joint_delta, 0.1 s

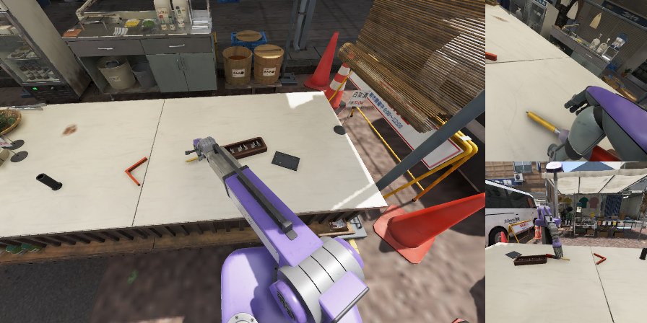R joints -27 74 150 0 -31 14, 704 356 829, 3 20 -98, 96 26 8, 71, tips 15 5 122, 21 91 122, 4 91 123, -12 91 120, -28 93 103. Torso joints 683. Base. Head -5 54. Camera 29 166 1653, 58 -5 -81, -9 -100 0

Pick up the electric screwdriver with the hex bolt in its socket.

R545482489733548285485t500507500i500494501m500494500r500493500l500495502 B500500500
